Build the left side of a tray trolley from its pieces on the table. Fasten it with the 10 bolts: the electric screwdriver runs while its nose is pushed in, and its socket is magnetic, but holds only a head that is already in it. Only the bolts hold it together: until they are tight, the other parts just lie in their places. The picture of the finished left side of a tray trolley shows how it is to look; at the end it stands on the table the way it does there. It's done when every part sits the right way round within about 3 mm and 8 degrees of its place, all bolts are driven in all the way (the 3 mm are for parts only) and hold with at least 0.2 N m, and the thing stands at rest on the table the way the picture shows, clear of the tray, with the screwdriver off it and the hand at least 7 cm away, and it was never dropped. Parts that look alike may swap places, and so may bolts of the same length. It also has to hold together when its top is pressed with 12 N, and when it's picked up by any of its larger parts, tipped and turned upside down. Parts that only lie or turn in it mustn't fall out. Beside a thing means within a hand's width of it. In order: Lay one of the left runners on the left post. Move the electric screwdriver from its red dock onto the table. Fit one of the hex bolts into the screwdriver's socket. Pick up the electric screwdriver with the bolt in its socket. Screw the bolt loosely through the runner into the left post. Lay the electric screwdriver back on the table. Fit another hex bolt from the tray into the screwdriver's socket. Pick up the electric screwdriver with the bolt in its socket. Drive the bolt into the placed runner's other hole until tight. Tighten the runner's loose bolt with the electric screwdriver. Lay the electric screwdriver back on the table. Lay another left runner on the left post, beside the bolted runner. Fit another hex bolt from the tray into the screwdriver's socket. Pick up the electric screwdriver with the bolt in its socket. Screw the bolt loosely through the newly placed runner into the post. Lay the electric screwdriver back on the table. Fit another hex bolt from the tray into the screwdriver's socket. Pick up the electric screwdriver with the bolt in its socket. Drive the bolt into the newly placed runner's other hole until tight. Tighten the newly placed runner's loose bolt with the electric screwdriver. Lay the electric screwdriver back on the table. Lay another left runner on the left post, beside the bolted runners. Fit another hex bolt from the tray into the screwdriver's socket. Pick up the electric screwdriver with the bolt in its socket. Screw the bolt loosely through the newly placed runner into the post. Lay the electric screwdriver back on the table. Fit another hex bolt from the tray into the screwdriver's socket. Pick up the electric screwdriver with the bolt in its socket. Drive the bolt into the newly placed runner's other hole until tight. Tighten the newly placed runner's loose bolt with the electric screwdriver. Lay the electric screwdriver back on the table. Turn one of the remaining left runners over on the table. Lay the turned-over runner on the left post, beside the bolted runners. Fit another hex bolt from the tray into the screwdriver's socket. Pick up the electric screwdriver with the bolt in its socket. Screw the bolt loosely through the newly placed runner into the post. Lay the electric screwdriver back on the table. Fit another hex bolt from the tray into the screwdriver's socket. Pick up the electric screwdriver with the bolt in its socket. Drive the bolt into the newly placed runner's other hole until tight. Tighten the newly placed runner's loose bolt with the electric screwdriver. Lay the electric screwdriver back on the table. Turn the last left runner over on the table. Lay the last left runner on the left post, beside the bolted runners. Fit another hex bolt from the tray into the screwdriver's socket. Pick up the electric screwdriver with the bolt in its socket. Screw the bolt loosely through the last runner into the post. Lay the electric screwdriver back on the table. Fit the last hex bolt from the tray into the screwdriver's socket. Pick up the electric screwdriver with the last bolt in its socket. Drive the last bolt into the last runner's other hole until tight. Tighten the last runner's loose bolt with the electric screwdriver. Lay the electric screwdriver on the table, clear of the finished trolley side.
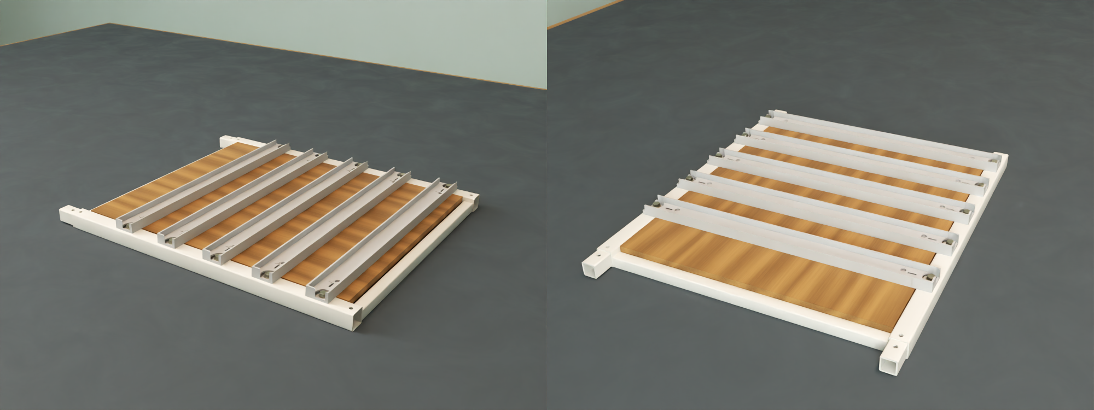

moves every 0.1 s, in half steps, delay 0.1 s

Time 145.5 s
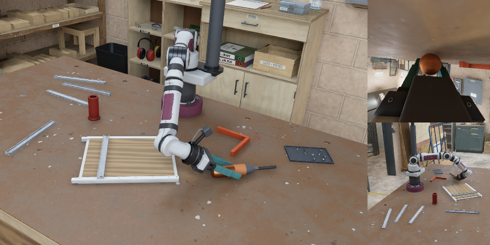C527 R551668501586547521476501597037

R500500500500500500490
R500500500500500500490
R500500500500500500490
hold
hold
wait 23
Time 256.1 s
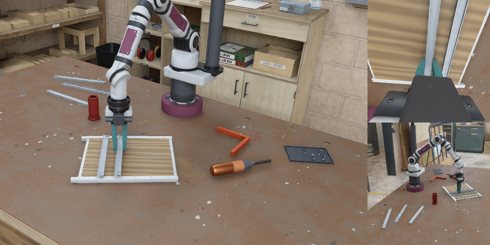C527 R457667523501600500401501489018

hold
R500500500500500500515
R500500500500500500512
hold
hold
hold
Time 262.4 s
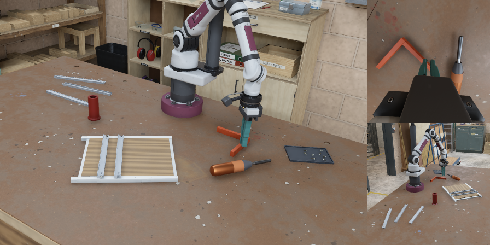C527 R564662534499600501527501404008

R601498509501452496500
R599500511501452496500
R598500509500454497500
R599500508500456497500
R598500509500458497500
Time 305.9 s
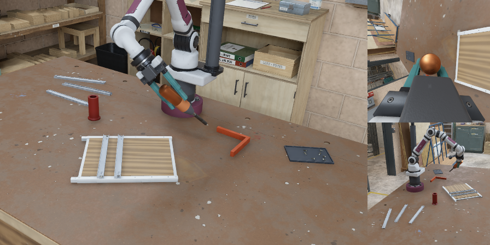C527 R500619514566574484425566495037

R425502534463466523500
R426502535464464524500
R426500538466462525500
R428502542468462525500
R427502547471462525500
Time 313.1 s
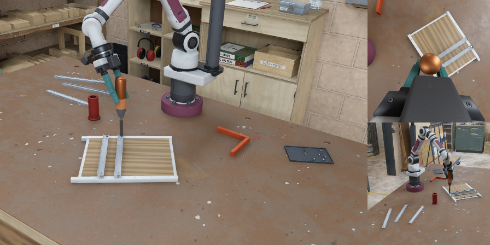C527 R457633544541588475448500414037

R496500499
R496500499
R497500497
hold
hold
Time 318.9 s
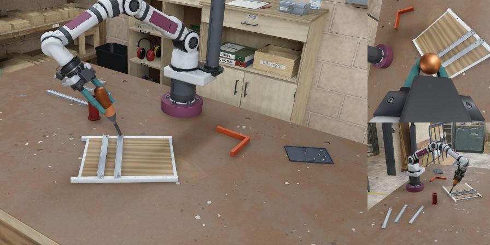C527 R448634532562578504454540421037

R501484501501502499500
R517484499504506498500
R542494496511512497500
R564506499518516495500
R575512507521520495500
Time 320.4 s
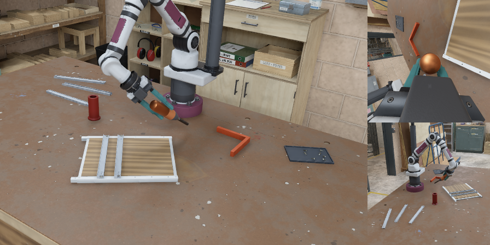C527 R498645547574566513433575500037

R566526482545530498500
R560524462545530498500
R555522447547528500500
R553520437545526501500
R551518433544526503500
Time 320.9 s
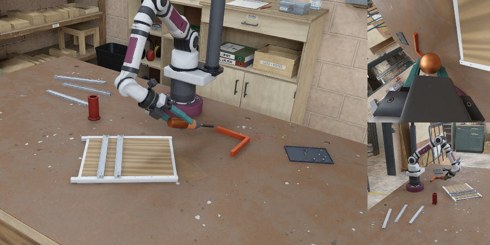C527 R514652537578559521439564546037

R553516432543526504500
R553514434541524503500
R554512436540522504500
R556512437540520504500
R557514439537518504500
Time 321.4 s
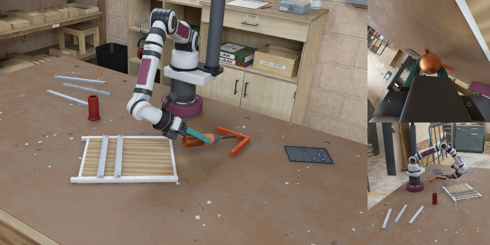C527 R529656520580553527449537578037

R559516443534518504500
R562516448536518506500
R562518457533516506500
R560520465528514505500
R549524474521512503500
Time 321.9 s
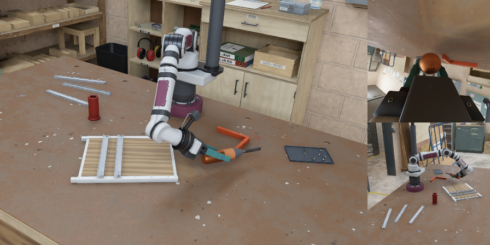C527 R545661507581548533459508591037

R532530483514508502500
R515528492509504503500
R506520497
R501512499501502499500
R500506500
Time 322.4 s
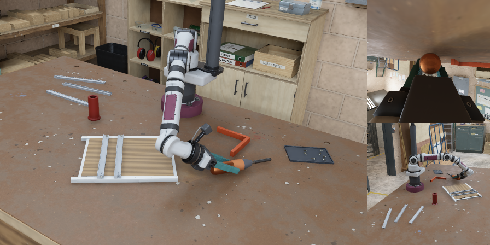C527 R549667505582547533462500593037

R500502500
hold
R500500500500500500517
hold
hold
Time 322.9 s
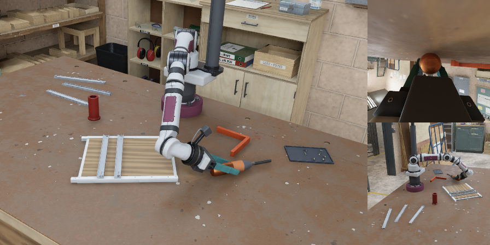C527 R549668505582547533463500593041

hold
R500500500
hold
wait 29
R500494500
R500486500
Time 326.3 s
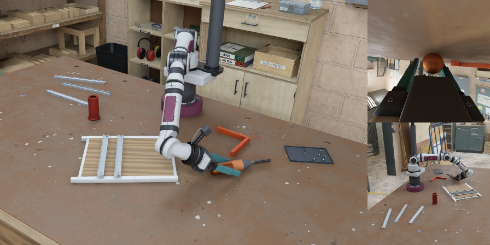C527 R549668505582547533463500593054

R501468501499498501500
R501448501496496502500
R516436504490490505500
R540440510482482511500
R559456516474474514460
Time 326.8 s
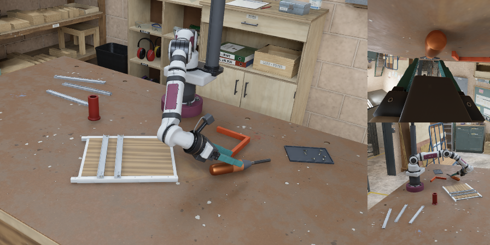C527 R552656505579551534458504591054

R569478523468468517460
R575494526467464518460
R573502524467462518461
R572506523465460517500
R570506524467460515500
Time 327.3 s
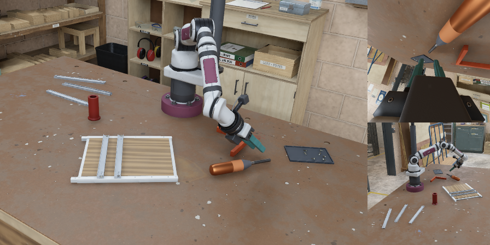C527 R571652512557573537430519569014

R567506527467458515500
R567504527467458515500
R567504527468458514500
R565502527468458514500
R565502530469456515500
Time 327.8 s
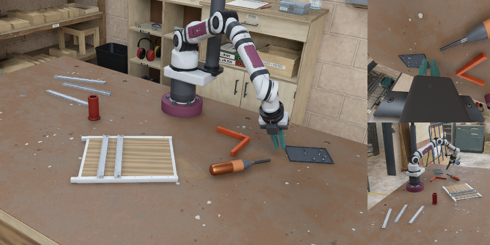C527 R589653519532590529407523530009

R566502532472456515500
R568502533472456515500
R566504534471456514500
R565512536474458514500
R562524533478462512500
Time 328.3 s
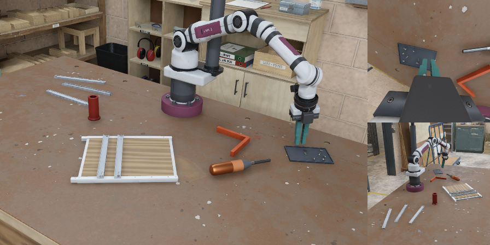C527 R607654528509599511402511484009

R549534527482470511500
R530542517486480506500
R514538508492488503500
R504528501
R500516500500498500500
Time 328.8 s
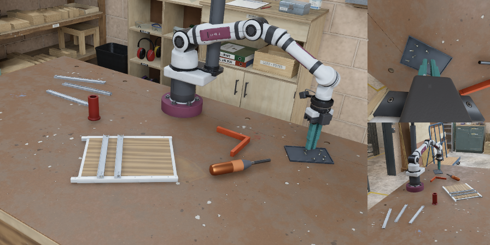C527 R616663533500600500407500463009

hold
hold
hold
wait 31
R500506503
R497512506
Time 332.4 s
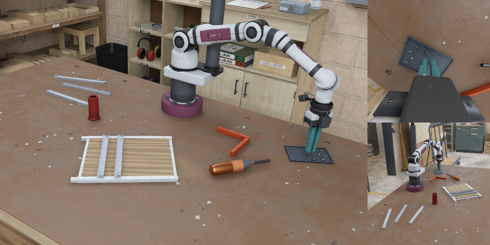C527 R616665533500600500407500463009

R497516506
R497518506500502500500
R499518504
R500514503
R500508500
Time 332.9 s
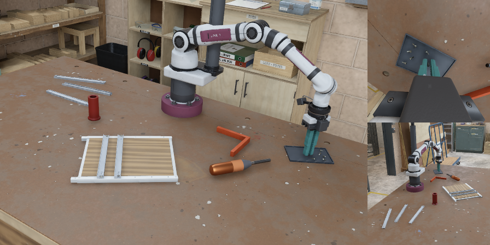C527 R616669535500600500407500464009

R500504500
R500502500
R500502500500500500491
hold
hold
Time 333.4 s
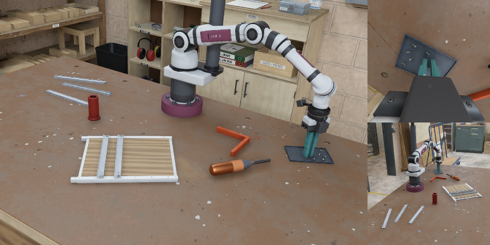C527 R616670535500600500407500464009

hold
hold
hold
hold
hold
hold
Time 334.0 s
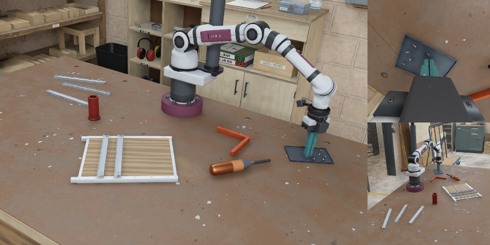C527 R616670535500600500407500464002

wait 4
R500496500
R500486500
R494478497500492500500
R481476494500476500500
R470478488500460500500
R463484484500450500500
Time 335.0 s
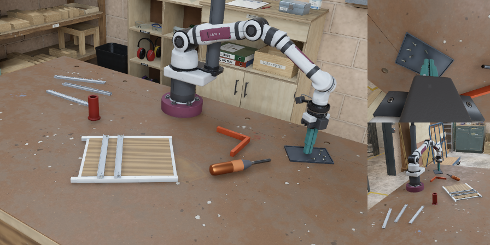C527 R613666534501600500412500453002

R460492482501444501500
R461496483500444503500
R463496484499444501500
R465494484500442500500
R464494483501442501500
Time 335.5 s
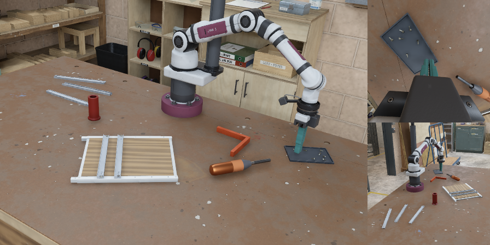C527 R603664529501600500447500415002

R464494483500444503500
R464492483499444501500
R465490484500444500500
R464488483501444501500
R463490484500444503500
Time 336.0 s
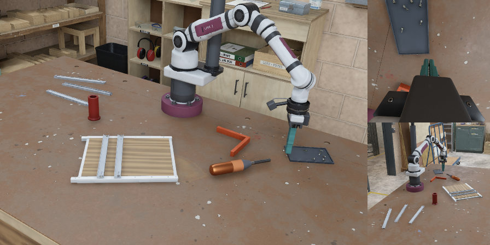C527 R593662525501600500497500400002

R463492484500448503500
R467498486501456501500
R474506487500468500500
R487512493499482501500
R494512497
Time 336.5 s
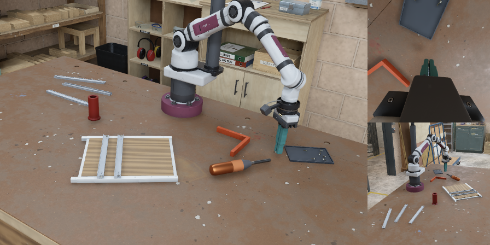C527 R585661521500600500536500407002

R500508500500498500500
R500502500
hold
hold
hold
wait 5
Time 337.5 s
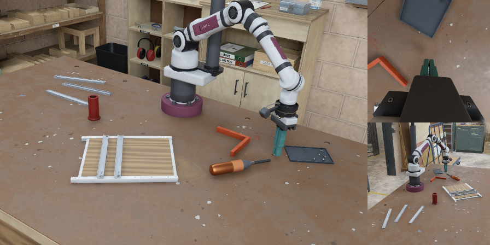C527 R585662521499600500538500407002

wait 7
R500502500
R500506500
R500510497
R499514499
R499516499
R499514499
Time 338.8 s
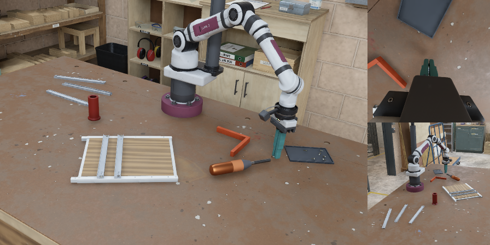C527 R585665521499600500538501407002

R499510499
R496508499
R494504497
R494502497
R494502497
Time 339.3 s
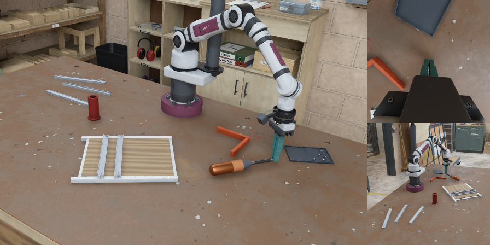C527 R583667520500600500538501407002

hold
R496502499
R496504499
R496504499501500499500
R497500500505500488500
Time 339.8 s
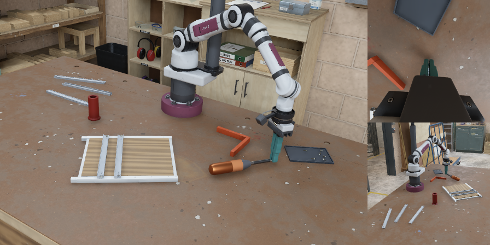C527 R583668520501600501538501407002

R497496500509500478500
R496494499512500473500
R497494497512500473500
R497496497505500483500
hold
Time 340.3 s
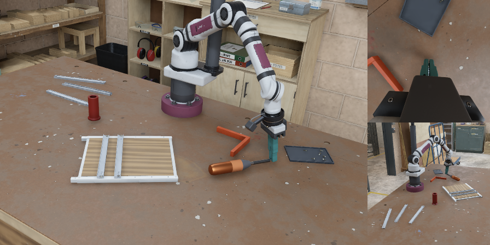C527 R583666520522597509538500407002

R499500499500500500500
hold
hold
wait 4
R500502497
R501502493500502500500
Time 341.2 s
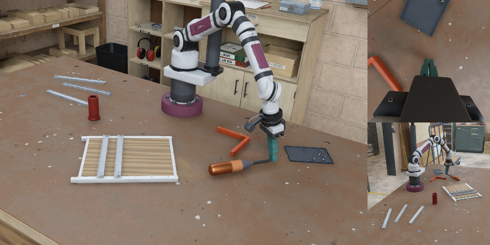C527 R583666520522597509537500407002

R503502491
R503500491499504501500
R503500491
R503500491500502500500
R501500493500502500500
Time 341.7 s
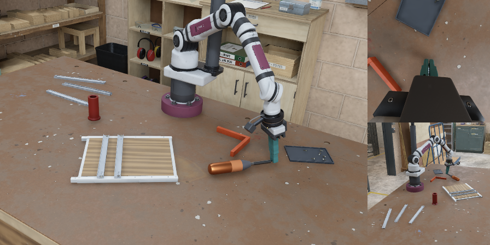C527 R583667518522597509535500406002

R501502493500504500500
R501502490
R501500490500502500500
R503500491500504500500
R503500491
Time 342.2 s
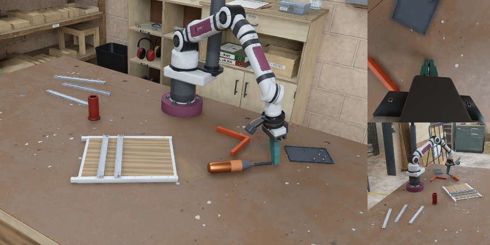C527 R584667516522597509533501405002

R503500491499502499500
R501500493499502499500
R501500493500504500500
R503502491
R501502490500502500500
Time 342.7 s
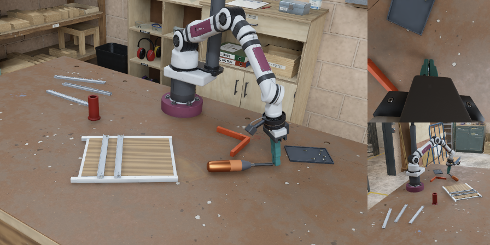C527 R584667513523597508530501404002

R501500493500502500500
R500500494499502501500
hold
R500500500
hold
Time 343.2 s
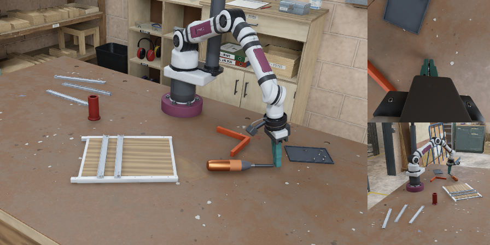C527 R584667512522597507528501404002

hold
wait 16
R497500500
R497500500500500500515
R497502500500500500509
hold
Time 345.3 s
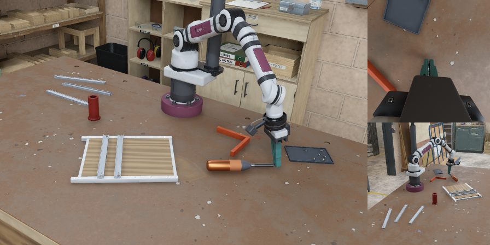C527 R584667512522597507528500404012

hold
hold
hold
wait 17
R508496500
R516492501501502499500
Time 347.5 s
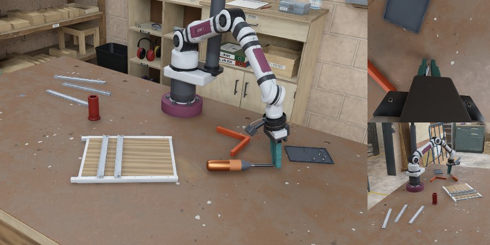C527 R584667512522597507528500404011

R513474501506514497500
R501456501510530495540
R489452503515544492540
R479462505519552491540
R472474509522556491540
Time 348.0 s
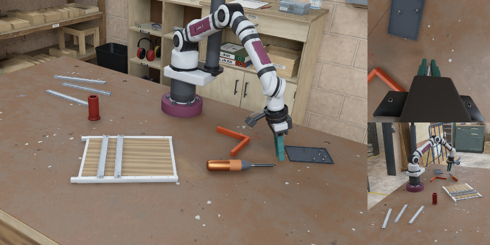C527 R585658513529595509504508400025

R468484514525558491528
R467490515527556492500
R468494517528554493500
R468496520530556495500
R468498520531556493500
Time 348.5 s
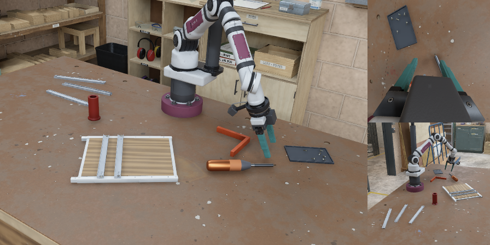C527 R576654516542590512455532416060

R468498520532554492500
R470498518534552493500
R470498518535552494500
R471498517535550494500
R471498517537550493500
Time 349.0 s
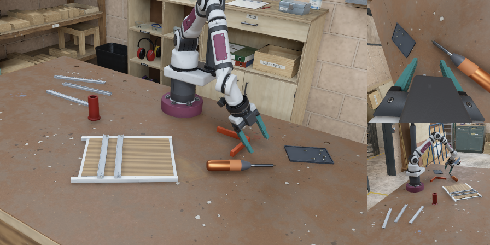C527 R568653521555583513426555462060

R471498514537550493500
R472498507539548493500
R473498502541548494500
R476498494541546494500
R478498485542546493500
